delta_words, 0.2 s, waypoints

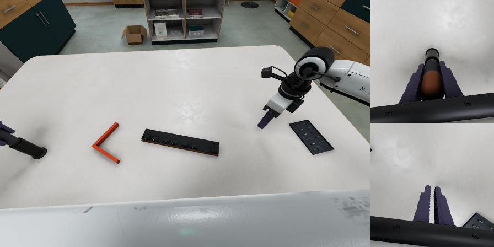R 304 457 304, 0 100 0, 77 0 64, 9. L -568 385 209, 0 100 0, 5 0 -100, 32. Base. Camera 522, 0 83 56, 100 0 0

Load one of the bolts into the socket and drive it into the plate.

R right 96 up 2 away 5 ccw 33 open 1 L up 1 ccw 1 close 10 B500500500
